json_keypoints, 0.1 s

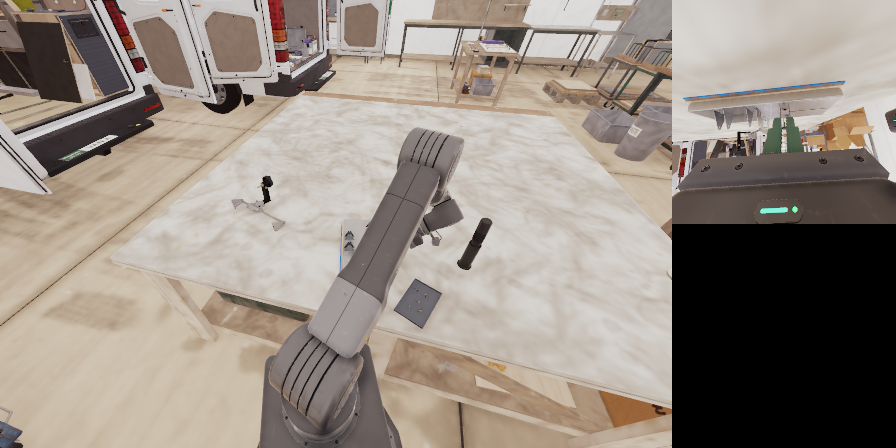R 508 -274 67, 14 78 -61, -98 19 1, 6. Base. Camera -86 -13 736, 73 -10 -68, -13 -99 0
{"arm": {"points": [490.7, -367.1, 140.3, 520.5, -276.0, 66.9, 494.8, -271.1, 67.3]}, "base": [0.0, 0.0, 0.000]}

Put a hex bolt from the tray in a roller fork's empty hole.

{"arm": {"points": [491.3, -366.2, 137.0, 521.1, -275.4, 63.3, 495.0, -270.7, 63.3]}, "base": [0.1, 0.2, 0.000]}
